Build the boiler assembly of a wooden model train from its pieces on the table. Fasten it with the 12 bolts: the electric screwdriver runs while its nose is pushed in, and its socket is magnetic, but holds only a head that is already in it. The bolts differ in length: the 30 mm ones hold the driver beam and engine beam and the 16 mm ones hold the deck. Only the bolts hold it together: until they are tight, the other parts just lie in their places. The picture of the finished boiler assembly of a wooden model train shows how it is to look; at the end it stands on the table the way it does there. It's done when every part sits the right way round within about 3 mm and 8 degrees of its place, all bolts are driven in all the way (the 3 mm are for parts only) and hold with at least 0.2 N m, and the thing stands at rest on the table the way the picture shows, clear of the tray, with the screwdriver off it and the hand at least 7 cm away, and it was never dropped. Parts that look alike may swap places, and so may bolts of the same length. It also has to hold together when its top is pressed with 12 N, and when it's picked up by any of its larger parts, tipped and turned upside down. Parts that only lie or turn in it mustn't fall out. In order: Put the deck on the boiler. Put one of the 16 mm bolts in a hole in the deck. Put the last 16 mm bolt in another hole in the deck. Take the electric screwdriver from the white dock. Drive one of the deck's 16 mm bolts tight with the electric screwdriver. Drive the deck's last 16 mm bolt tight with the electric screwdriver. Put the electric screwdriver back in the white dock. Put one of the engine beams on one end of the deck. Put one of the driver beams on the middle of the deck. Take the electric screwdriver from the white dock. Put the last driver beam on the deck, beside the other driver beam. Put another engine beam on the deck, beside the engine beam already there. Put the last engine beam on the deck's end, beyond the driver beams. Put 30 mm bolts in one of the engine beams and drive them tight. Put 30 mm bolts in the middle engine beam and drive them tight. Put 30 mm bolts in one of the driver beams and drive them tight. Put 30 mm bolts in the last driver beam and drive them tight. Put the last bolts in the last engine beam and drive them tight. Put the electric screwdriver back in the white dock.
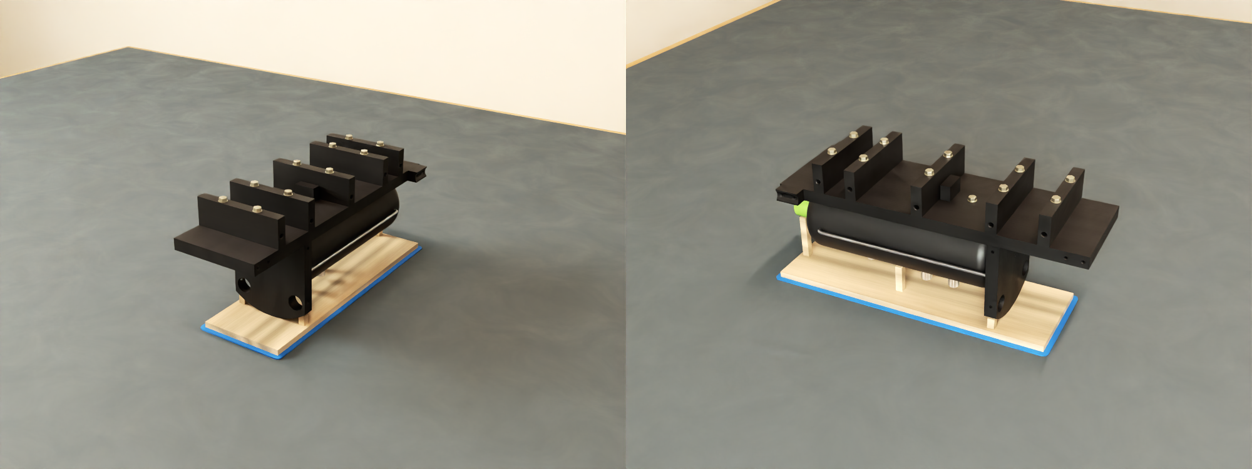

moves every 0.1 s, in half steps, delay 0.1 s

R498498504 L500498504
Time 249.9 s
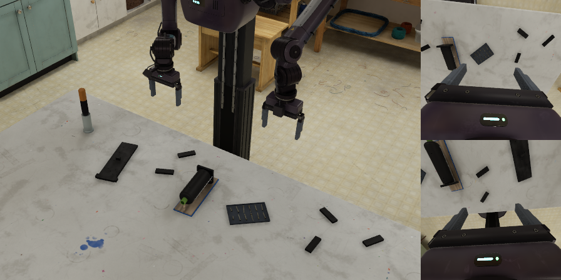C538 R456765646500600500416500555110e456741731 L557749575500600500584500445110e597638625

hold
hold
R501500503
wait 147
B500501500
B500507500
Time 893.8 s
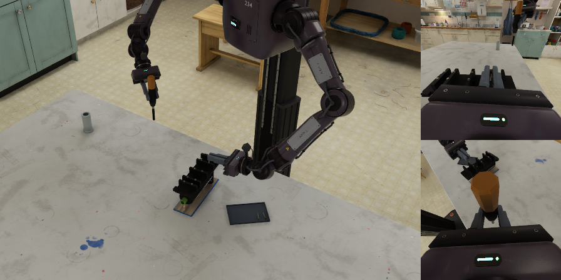C538 R441780672531565430409500459028e449692777 L498802607410507544544507589006e604728589

L502500501
hold
hold
hold
hold
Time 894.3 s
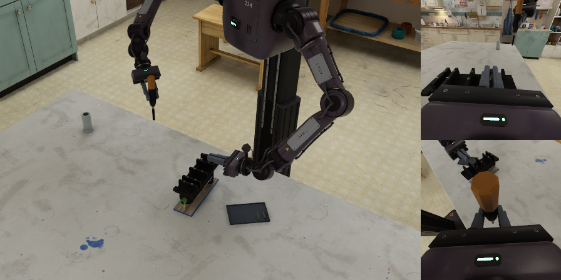C538 R441780672531565430409500459028e449692777 L498802607410507544544507589006e604728589

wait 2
L502504501
L502510501
L502512501
L502512501
L502512501
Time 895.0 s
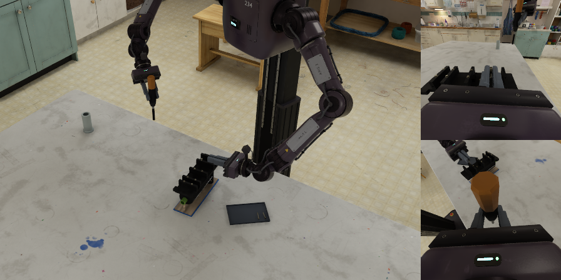C538 R441780672531565430409500459028e449692777 L498804607410507544544507589006e603730590

L502510501500500500515
L502506501500502500506
hold
hold
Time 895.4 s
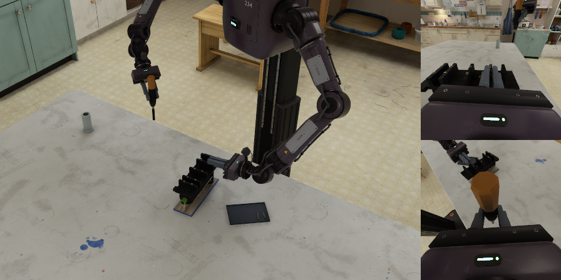C538 R441780672531565430409500459028e449692777 L498806607411507545545507589014e602731590

hold
hold
hold
hold
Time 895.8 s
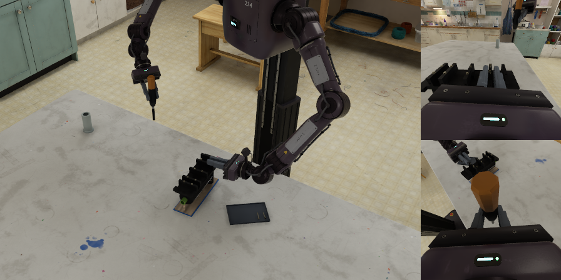C538 R441780672531565430409500459028e449692777 L498806607411507545545507589012e602731590

hold
hold
hold
hold
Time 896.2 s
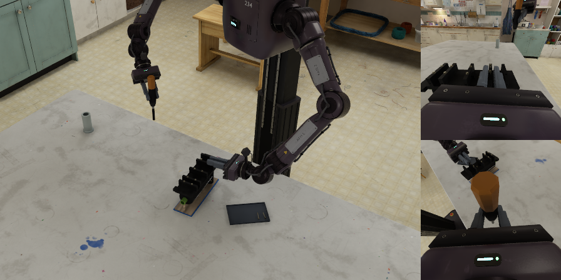C538 R441780672531565430409500459028e449692777 L498806607411507545545507589012e602731590

hold
hold
hold
hold
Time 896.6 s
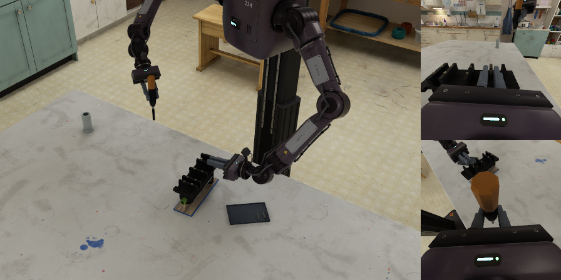C538 R441780672531565430409500459028e449692777 L498806607411507545545507589012e602731590

hold
hold
hold
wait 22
R508496492 L508492497
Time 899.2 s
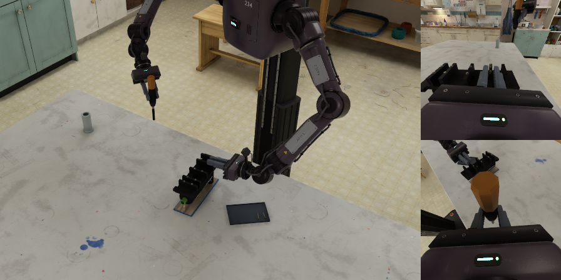C538 R441780672531565430409500459028e449692777 L498806607411507545545507589012e602731590

R520494480 L519480491500498500500
R534490463 L531470485502498495500
R548486447 L537460481507498488500
R556482433e481520470 L536470477515496476500
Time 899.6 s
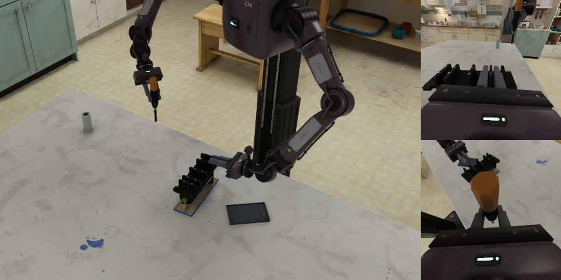C538 R446779665531565430409500459028e448694774 L503802605411510544544504590012e608723587

R561482426 L534498473525494458500
R561482426 L532516472530490448500
R561482426 L533520471529486445500
R560482428 L534522471529480445500
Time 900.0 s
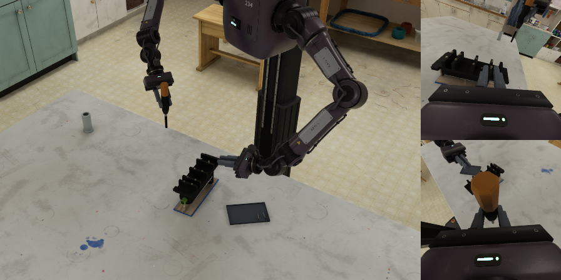C538 R459776649531565430409500459028e443701765 L510802599414531542535474590012e613712583

R564482430 L536522472527476444500
R564484430 L538522473528472442500
R564484430e485534426 L539520467527466440500
R562486429 L541522466525462439500
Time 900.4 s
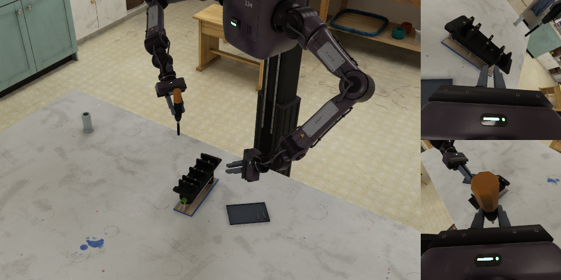C538 R473773632531565430409500459028e440710751 L517807592426558535499446584012e615704581

R560484428 L543522467522456440500
R561484431 L544522465518452440500
R558484432 L544520465515448441500
R551496444 L544518465511446446500
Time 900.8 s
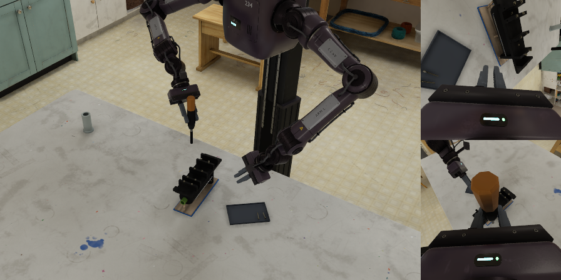C538 R486770616531565430409500459028e439717733 L527812583449582525446447566012e615701579

R536518463e510518448 L541518468506448452500
R519532482 L538516469502450455500
R506530496 L536514472499448458500
R500522504 L536514472494448460500
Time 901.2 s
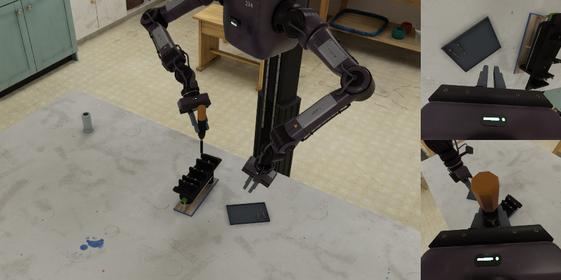C538 R493775607531565430409500459028e442721726 L536816575474596513411471534012e612704579

R500508504 L536514472492450464500e470526493
L530510476491456470500
R501498503 L522506484493468477500
L514504493495482487500
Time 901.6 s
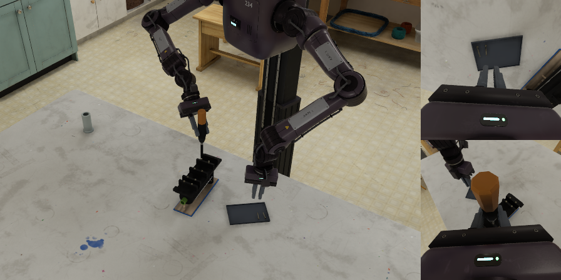C538 R493777608531565430409500459028e442722726 L543819569496600502400496501012e607709578

hold
R500496504 L503498503498498499500
hold
L501498503500500500500
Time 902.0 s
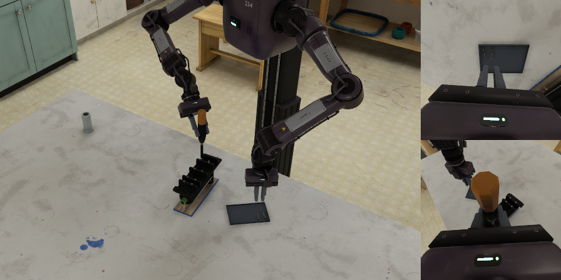C538 R493777608531565430409500459028e442722726 L544819568500600500400500495012e607709578

hold
hold
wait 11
R500502504
R498506504
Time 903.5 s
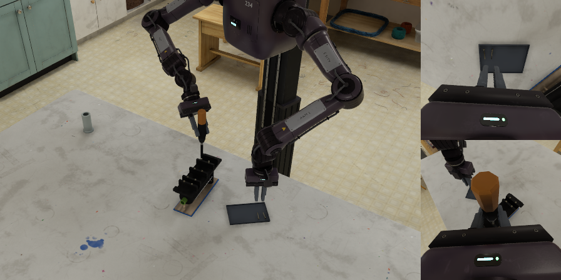C538 R493777608531565430409500459028e442722726 L544820568500600500400500495012e607709578

R498508504
R500506504
R500502504
hold
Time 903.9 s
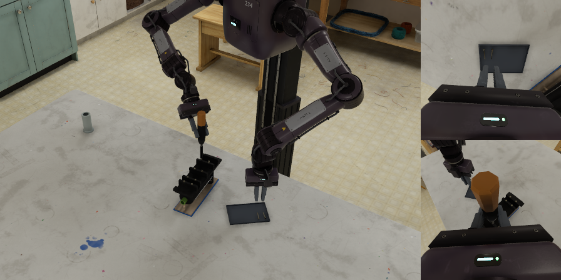C538 R492779608531565430409500459028e442722726 L544820568500600500400500495012e607709578

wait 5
R501498503
R501500503
hold
R502500505
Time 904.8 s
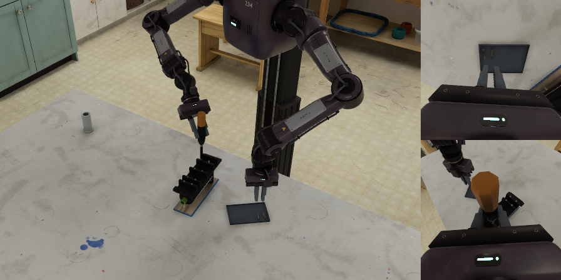C538 R492780608531565430409500459028e443722726 L544820568500600500400500495012e607709578

R502502505
R500502504
hold
R501498503
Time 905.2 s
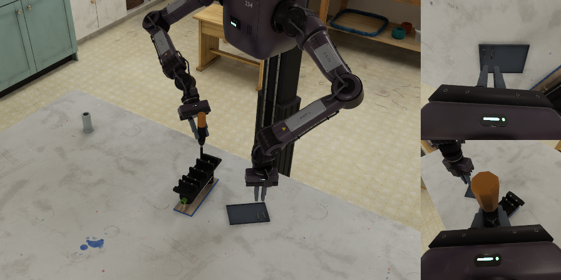C538 R492781608531565430409500459028e443723726 L544819568500600500400500495012e607709578

R500500504
hold
R500500504
hold
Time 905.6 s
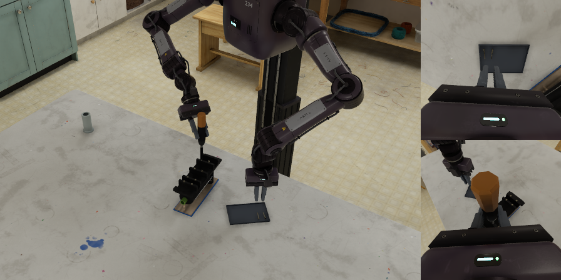C538 R493781608531564430409500459028e443723727 L544819568500600500400500495012e607709578

R500502504
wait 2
R500504504
hold
R500504504
R500506504
hold
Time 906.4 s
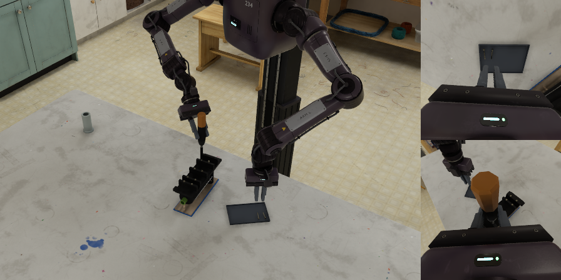C538 R493781608531564430409500459028e443723727 L544819568500600500400500495012e607709578

R500506504
R499506506
R499508506
R499510506
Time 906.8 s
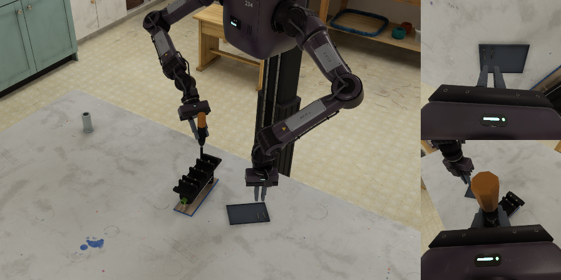C538 R492781608531564429409500459028e443723727 L544819568500600500400500495012e607709578

R499512506
R499512506
hold
hold
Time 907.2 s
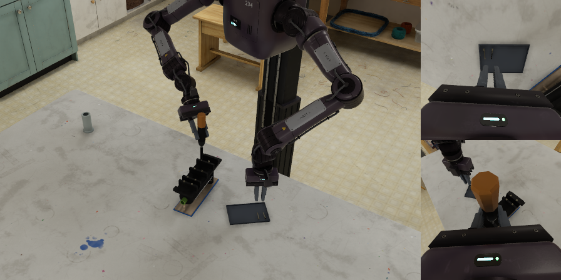C538 R492782608531564429409499459028e443723727 L544819568500600500400500495012e607709578

R499510506
hold
R499510506
hold
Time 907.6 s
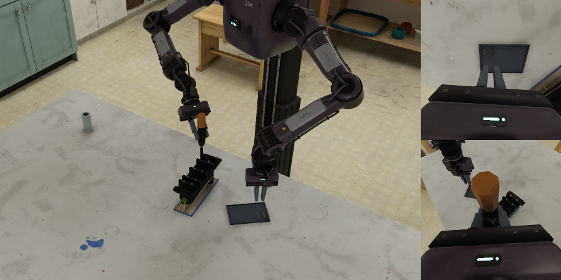C538 R492782608531564429409499459028e443723727 L544819568500600500400500495012e607709578

hold
R499510506
hold
hold
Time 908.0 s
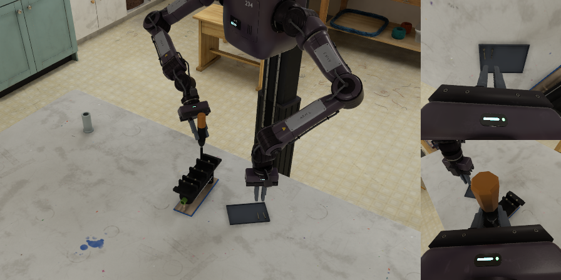C538 R492782608531563429409499459028e443723727 L544819568500600500400500495012e607709578

R499510506
hold
hold
hold
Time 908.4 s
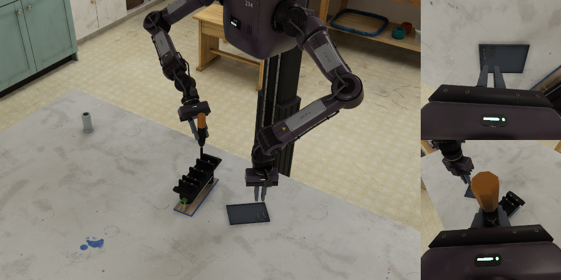C538 R492782608531563429409499459028e443724727 L544819568500600500400500495012e607709578

hold
hold
hold
hold
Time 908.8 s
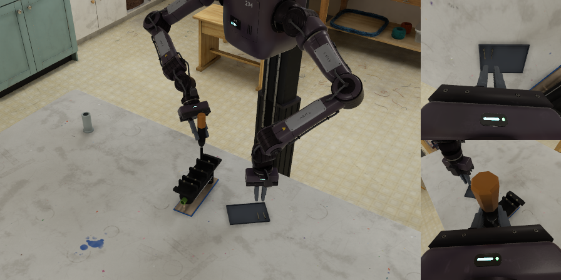C538 R492782608531563429409499459028e443724727 L544819568500600500400500495012e607709578

hold
hold
hold
hold
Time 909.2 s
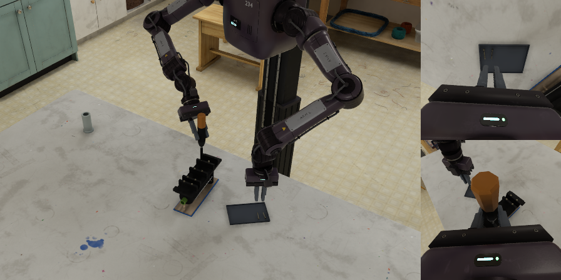C538 R492782608531563429409499459028e443724727 L544819568500600500400500495012e607709578

hold
hold
hold
hold
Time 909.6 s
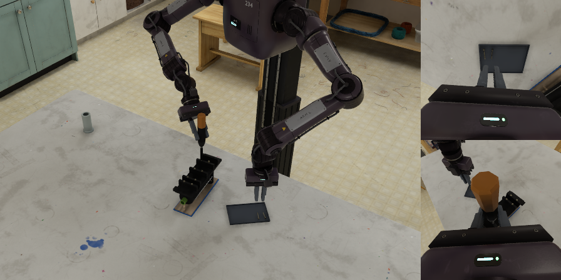C538 R492782608531563429409499459028e443724727 L544819568500600500400500495012e607709578

hold
R499510506
R499512506
hold
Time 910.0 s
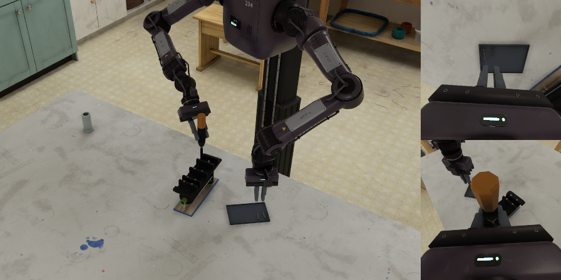C538 R492782608531563429409499459028e443724727 L544819568500600500400500495012e607709578

hold
R499510506
hold
R499510506
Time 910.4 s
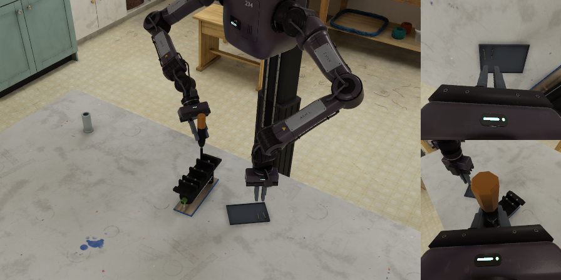C538 R492783608531563429409499459028e443724727 L544819568500600500400500495012e607709578

hold
R499510506
hold
R499510506
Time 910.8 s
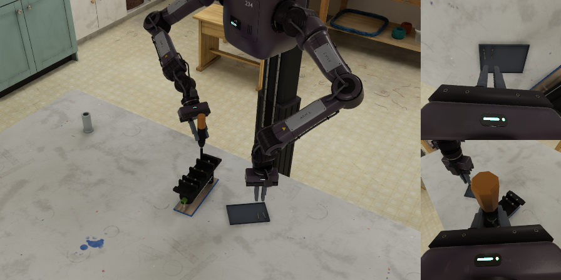C538 R492783608531563429409499459028e443724727 L544819568500600500400500495012e607709578

hold
R499510506
hold
R499510506
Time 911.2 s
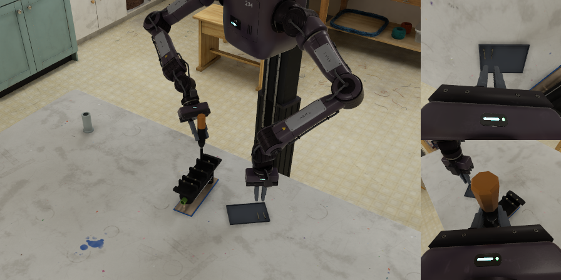C538 R492783608531563429409500459028e443724727 L544819568500600500400500495012e607709578

hold
R499510506
hold
R499510506
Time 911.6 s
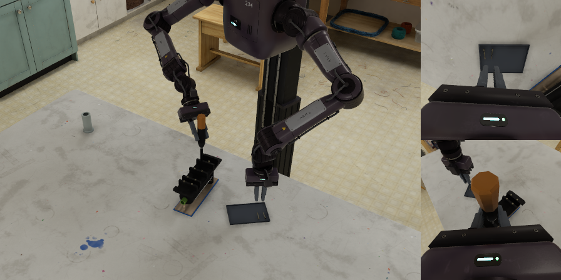C538 R492783608531563429409500459028e443724727 L544819568500600500400500495012e607709578

R499510506
hold
hold
hold
hold
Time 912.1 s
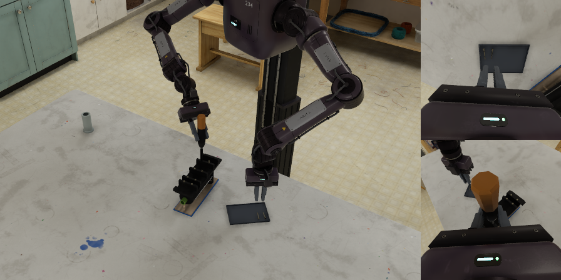C538 R492783608531563429409500459028e444724727 L544819568500600500400500495012e607709578

hold
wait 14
R500508504
R501500503
R501490503
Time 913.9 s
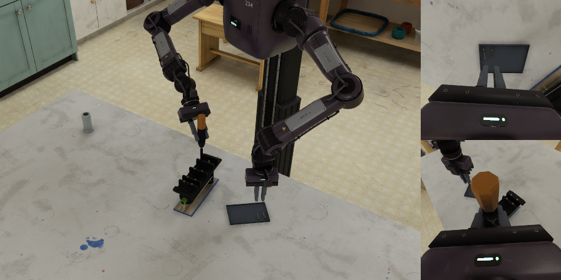C538 R492783608531564429409500459028e443724727 L544819568500600500400500495012e607709578

R501482503
R508474497
R525468489
R535478485
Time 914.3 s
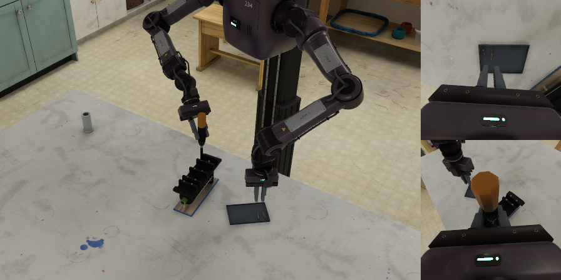C538 R494779607531565430409500459028e443723725 L544819568500600500400500495012e607709578

R532492488e506504472
R521502492
hold
hold
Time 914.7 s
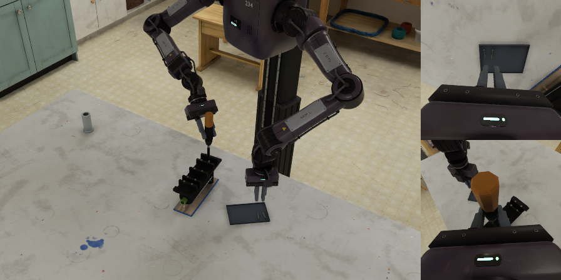C538 R500778604531565430409500459028e444724721 L544820568500600500400500495012e607709578

hold
hold
hold
hold
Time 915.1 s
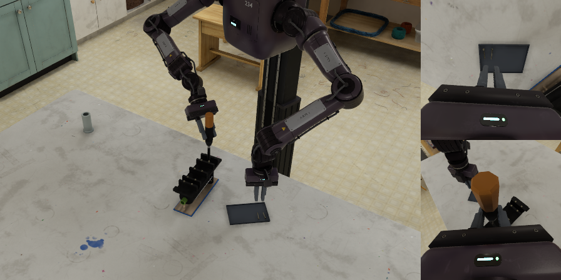C538 R499778604531565430409500459028e444724721 L544819568500600500400500495012e607709578

hold
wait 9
R503498503
R503504503
R502508505
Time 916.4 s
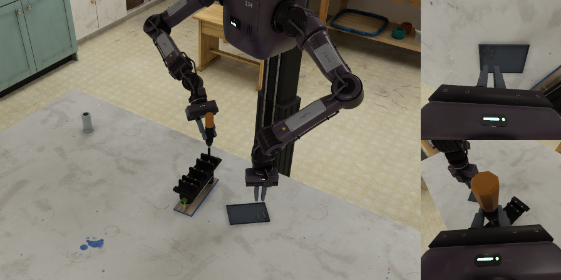C538 R500779604531565430409500459028e444725721 L544819568500600500400500495012e607709578

hold
hold
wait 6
R498498504
R498500504
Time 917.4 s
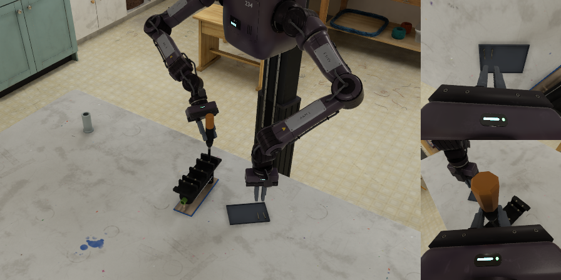C538 R500780604531565430409500459028e444725721 L544819568500600500400500495012e607709578

R499502502
R501502503
hold
R500502504
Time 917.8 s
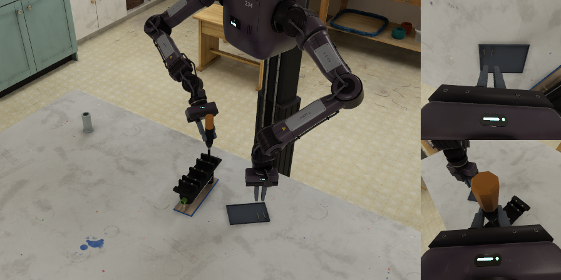C538 R500780604531565430409500459028e445725721 L544819568500600500400500495012e607709578

hold
R500504504
hold
R500504504
R500506504
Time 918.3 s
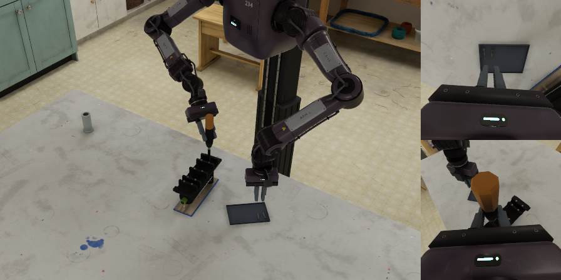C538 R500780604531564430409500459028e445725721 L544819568500600500400500495012e607709578

hold
R500506504
hold
R500506504
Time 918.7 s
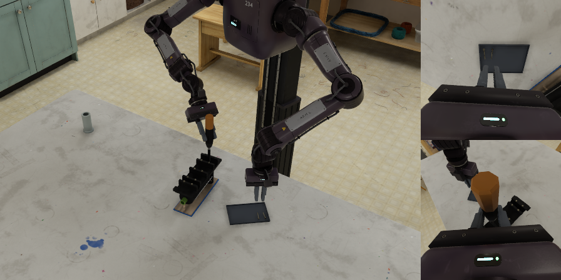C538 R500780605531564430409500460028e445725722 L544819568500600500400500495012e607709578

R500506504
R500506504
hold
R499506506
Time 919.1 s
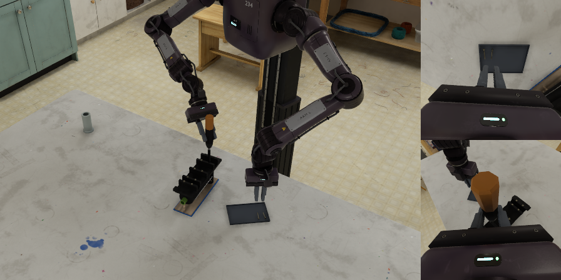C538 R500781605531564430409500459028e445725722 L544819568500600500400500495012e607709578

hold
R499508506
R499510506
R499510506
